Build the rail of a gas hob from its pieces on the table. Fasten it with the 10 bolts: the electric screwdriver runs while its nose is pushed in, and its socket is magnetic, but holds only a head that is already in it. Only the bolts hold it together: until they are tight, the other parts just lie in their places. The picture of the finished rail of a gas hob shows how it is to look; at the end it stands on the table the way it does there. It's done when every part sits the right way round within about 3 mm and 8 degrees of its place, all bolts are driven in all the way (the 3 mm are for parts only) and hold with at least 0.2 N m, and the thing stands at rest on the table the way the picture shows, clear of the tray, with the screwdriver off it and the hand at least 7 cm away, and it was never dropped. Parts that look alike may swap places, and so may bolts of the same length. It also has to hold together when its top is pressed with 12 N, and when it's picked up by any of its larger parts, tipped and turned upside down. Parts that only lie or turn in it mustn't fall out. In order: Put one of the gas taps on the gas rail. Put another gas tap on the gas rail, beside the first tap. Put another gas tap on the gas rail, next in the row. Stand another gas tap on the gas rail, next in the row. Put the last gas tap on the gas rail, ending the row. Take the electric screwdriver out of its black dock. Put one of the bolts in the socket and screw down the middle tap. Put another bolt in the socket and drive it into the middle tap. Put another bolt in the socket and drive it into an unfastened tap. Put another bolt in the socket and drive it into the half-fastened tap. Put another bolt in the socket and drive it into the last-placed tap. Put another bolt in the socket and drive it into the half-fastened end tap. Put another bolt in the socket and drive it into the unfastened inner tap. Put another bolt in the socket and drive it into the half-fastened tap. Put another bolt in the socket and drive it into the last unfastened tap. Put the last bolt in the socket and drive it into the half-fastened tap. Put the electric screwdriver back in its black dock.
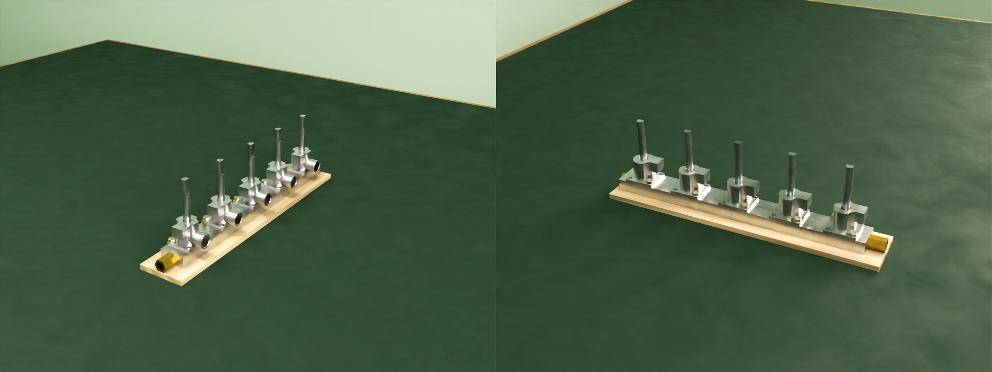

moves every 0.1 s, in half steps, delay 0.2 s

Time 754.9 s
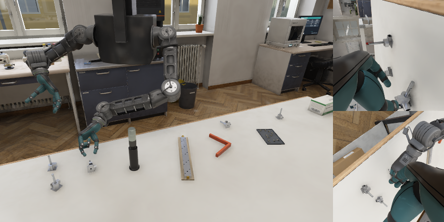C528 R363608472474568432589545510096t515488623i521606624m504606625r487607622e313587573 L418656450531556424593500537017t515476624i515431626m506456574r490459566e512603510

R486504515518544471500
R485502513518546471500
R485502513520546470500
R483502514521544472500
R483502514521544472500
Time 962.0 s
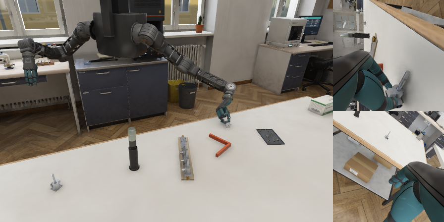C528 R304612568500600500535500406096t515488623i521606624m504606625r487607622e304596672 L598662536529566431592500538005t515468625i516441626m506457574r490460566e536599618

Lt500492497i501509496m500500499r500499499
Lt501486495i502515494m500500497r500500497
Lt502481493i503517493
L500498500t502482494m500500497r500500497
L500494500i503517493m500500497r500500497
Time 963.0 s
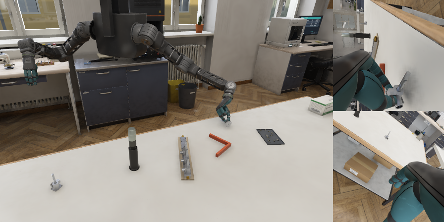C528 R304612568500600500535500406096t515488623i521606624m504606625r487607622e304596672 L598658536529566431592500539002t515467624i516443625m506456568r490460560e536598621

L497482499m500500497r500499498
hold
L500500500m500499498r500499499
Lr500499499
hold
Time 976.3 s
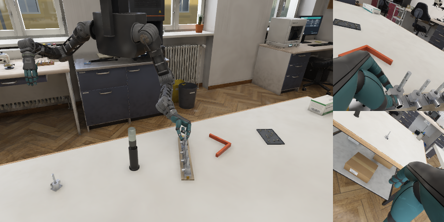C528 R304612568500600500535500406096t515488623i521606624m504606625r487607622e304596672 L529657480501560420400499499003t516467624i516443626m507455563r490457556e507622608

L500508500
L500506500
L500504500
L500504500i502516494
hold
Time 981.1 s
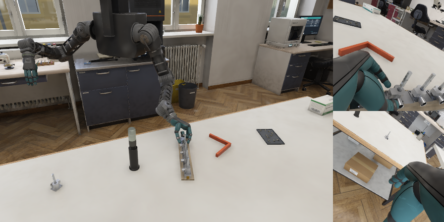C528 R304612568500600500535500406096t515488623i521606624m504606625r487607622e304596672 L529660480501560420400500499015t515474624i515432626m507457571r490460564e506622608

Lm499500502
hold
hold
Lm500500501
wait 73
L499498503
L500494507
L499484514
L498472524
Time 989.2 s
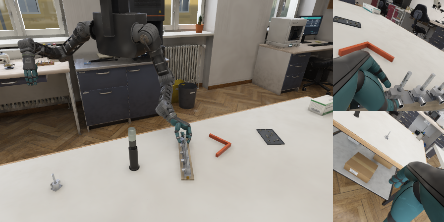C528 R304612568500600500535500406096t515488623i521606624m504606625r487607622e304596672 L529659480501560420400500499015t515474624i515432626m506456574r490460566e506622609

L498458533e515488533
L497444534e530480536
L497430527e532478528
L500420516
L502412508e524486505
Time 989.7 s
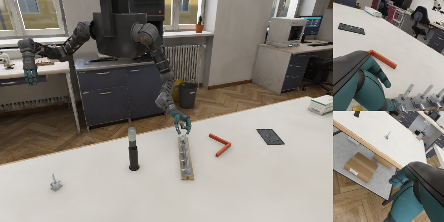C528 R304612568500600500535500406096t515488623i521606624m504606625r487607622e304596672 L528647488501560420400500499015t515474624i515432626m506456574r490460566e511618617

L504406502
L503398498e526492485
L501396497e525492476
L499400498
L499410498e520496467
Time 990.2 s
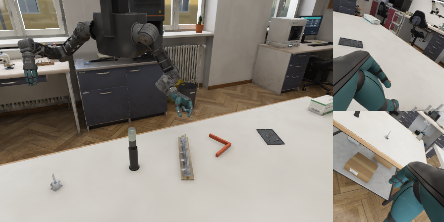C528 R304612568500600500535500406096t515488623i521606624m504606625r487607622e304596672 L529621489501560420400500499015t515474624i515432626m506456574r490460566e517615615

L499428498
L501448497
L502472499e508498486
L500490500
hold
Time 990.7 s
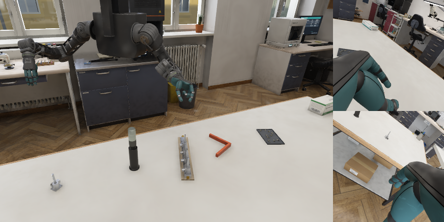C528 R304612568500600500535500406096t515488623i521606624m504606625r487607622e304596672 L529604489501560420400500499015t515474624i515432626m506456574r490460566e521615608

hold
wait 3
B500501497
B501502487
B503503472
B505505458
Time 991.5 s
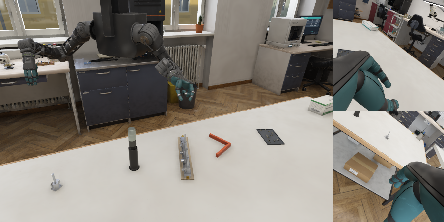C528 R304612568500600500534500406096t515488623i521606624m504606625r487607622e305596673 L528604488500560420400500500015t515474624i515432626m506456574r490460566e521614606

B506507446
B506509436
B506510430
B506510427
B506510427
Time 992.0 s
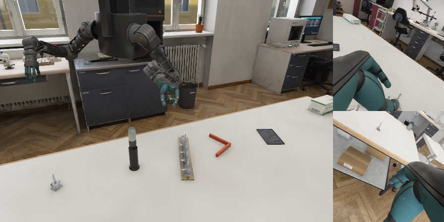C528 R295612591500600500513500401096t515488623i521606624m504606625r487607622e318596693 L497604465483560422402500521015t515474624i515432626m506456574r490460566e516614582

B505510430
B504510436
B503509445
B502507456
B501504469
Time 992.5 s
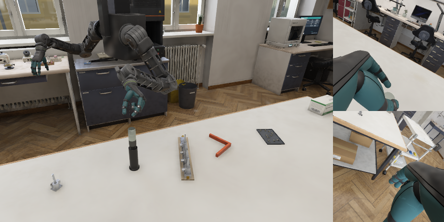C528 R293612620500600500489500401096t515488623i521606624m504606625r487607622e341596713 L457604447465560428410500544015t515474624i515432626m506456574r490460566e504614557

B500502484
hold
hold
hold
L500500500
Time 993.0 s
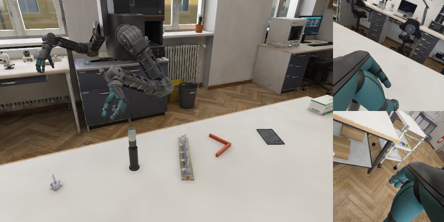C528 R293612627500600500483500401096t515488623i521606624m504606625r487607622e346596717 L447604445460560430413500550015t515474624i515432626m506456574r490460566e501614551

hold
hold
hold
hold
hold
hold
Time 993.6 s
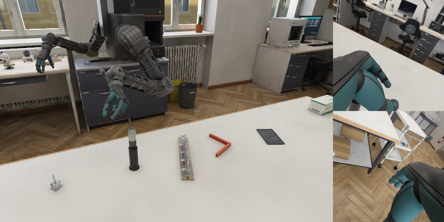C528 R293612627500600500483500401096t515488623i521606624m504606625r487607622e346596717 L447604445460560430413500550015t515474624i515432626m506456574r490460566e501614551

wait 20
L497504499t499502500i500499500
L488514495501496502500
L473528490503494505500t500501500
L453550483504490507500
L441568478505486509500e447524475
L436574473503486510500
L435574468501488506500
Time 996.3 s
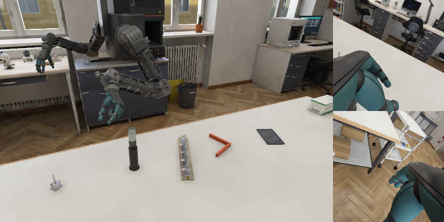C528 R293612627500600500483500401096t515488623i521606624m504606625r487607622e346596717 L440612442462560429411496544017t515476624i515431626m506456574r490460566e492619548

L433576472500492504500e439516475
L432576475499494503500
L434574474497496499500
L434572474495498499500e443506477
L432576470494500497500
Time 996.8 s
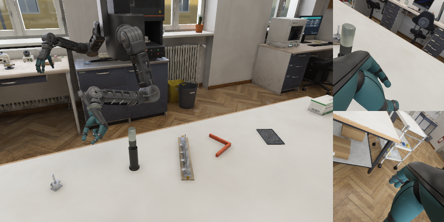C528 R293612627500600500483500401096t515488623i521606624m504606625r487607622e346596717 L423632434466558426407491536017t515476624i515431626m506456574r490460566e475623542

L433580467491500496500
L436576470491502496500
L442566476491504496500
L459548485491504496500e467494480
L475530493
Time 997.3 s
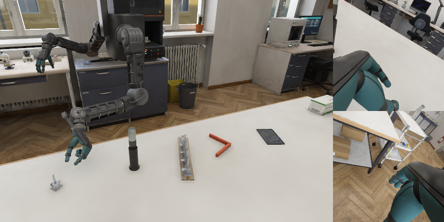C528 R293612627500600500483500401096t515488623i521606624m504606625r487607622e346596717 L403654426468553422407498537017t515476624i515431626m506456574r490460566e459623535

L492512498499502498500
L497502499500502500500
L500500500
hold
hold
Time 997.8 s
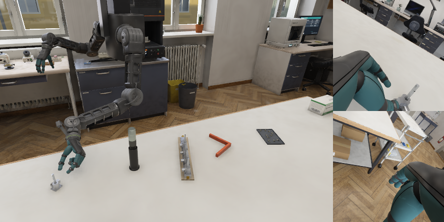C528 R293612627500600500483500401096t515488623i521606624m504606625r487607622e346596717 L400658425467552421408500539017t515476624i515431626m506456574r490460566e457623534

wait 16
L499502498
L496506493
L493512488
L488518479500502500500
L486520476
L490516478
